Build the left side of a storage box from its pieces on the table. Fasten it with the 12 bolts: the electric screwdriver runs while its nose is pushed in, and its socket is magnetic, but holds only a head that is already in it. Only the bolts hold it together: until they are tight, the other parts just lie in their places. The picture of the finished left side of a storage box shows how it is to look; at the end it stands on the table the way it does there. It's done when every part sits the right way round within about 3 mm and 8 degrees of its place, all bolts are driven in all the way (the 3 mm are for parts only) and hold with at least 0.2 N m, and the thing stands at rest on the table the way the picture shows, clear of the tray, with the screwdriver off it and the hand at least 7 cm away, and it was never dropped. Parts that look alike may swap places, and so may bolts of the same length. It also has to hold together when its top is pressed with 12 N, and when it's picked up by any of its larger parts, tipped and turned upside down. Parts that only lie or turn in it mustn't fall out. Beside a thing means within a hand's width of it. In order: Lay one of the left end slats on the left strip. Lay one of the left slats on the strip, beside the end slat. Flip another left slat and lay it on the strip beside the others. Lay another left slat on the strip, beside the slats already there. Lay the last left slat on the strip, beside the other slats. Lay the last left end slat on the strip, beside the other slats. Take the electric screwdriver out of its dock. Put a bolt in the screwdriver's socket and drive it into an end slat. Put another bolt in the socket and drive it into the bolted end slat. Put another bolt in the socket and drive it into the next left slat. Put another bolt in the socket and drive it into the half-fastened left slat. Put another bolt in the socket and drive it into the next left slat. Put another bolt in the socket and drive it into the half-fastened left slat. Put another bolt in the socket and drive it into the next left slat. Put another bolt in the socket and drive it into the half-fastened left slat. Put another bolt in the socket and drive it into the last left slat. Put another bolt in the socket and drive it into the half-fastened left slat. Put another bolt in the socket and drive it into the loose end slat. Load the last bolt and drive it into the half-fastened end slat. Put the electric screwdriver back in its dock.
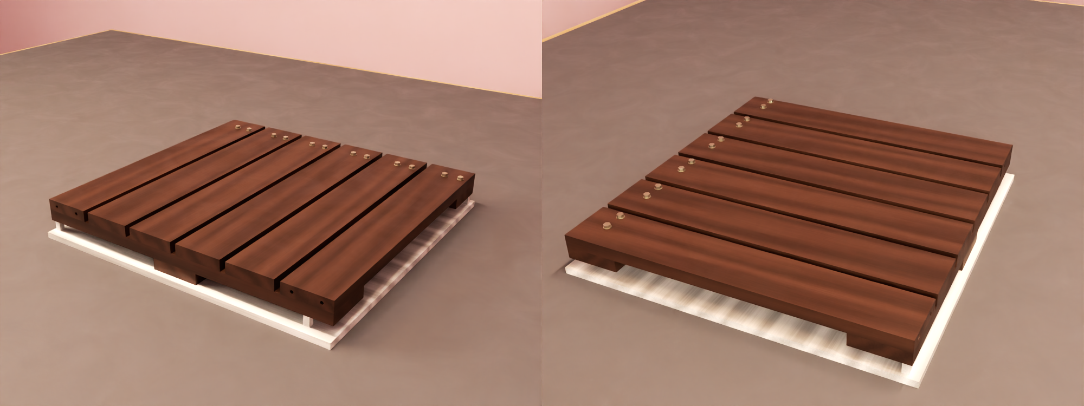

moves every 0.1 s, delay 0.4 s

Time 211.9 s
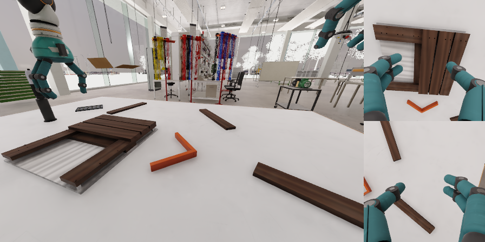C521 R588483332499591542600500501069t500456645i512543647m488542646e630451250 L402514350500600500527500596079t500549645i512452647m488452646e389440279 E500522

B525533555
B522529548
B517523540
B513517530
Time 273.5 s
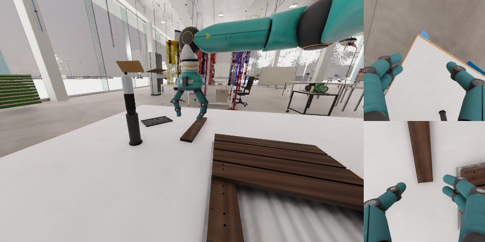C520 R506533358500600500591499458066t500458646i512541646m488541646e575474329 L356516285500600500475500597079t500549645i512452647m488452646e382441217 E470520

R497502492500462500500
R496502491500456500500
R496502490500454500500
R496502490500453500500
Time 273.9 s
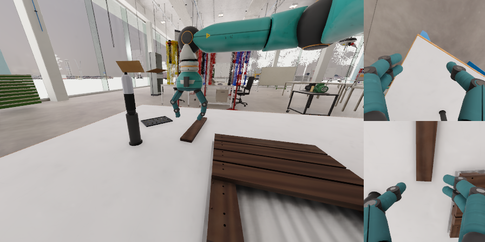C520 R505533356501600500598499478066t500458646i512541646m488541646e575474329 L356516285500600500475500597079t500549645i512452647m488452646e382441217 E470520

R496502491500453500500
R496502490500453500500
R496502490500453500500
R496503490500452500500
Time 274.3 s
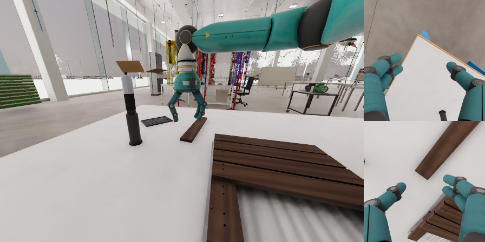C520 R504534352501600500591499542066t500458646i512541646m488541646e574474329 L356516285500600500475500597079t500549645i512452647m488452646e382441217 E470520

R496503491500453500500e499497500
R496502491500453500500
R496501491500453500500
R496503491499453500500
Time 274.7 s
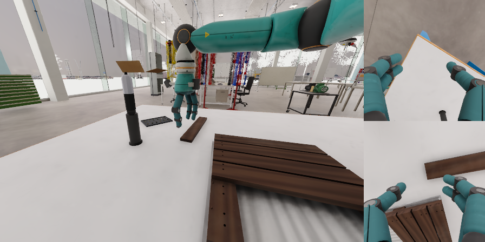C520 R502535348501600501541499591066t500458646i512541646m488541646e574474329 L356516285500600500475500597079t500549645i512452647m488452646e382441217 E470520

R496502491500453500500
R496501491500453500500
R497501492500457500500
R497501493500463500500
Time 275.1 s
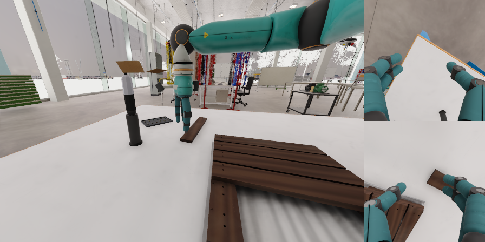C520 R500536344501600501472500596066t500458646i512541646m488541646e574474329 L356516285500600500475500597079t500549645i512452647m488452646e382441217 E470520

R497501494500472500500
R498501496500482500500
R499500498500491500500
R500500499
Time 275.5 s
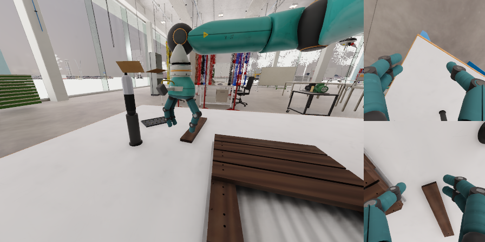C520 R499537340500600501419500558066t500458646i512541646m488541646e573475329 L356516285500600500475500597079t500549645i512452647m488452646e382441217 E470520

hold
hold
hold
hold
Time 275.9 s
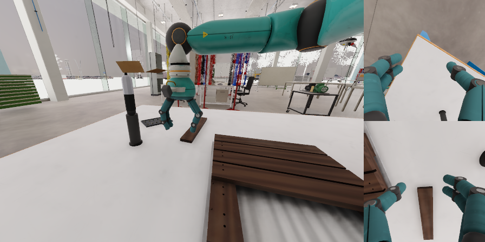C520 R498537339500600501407500537066t500458646i512541646m488541646e572475329 L356516285500600500475500597079t500549645i512452647m488452646e382441217 E470520

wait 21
R501500502500504500500
R502500505500509500500
R504501509500519500500
R506501513500529500500
R507501517500539500500
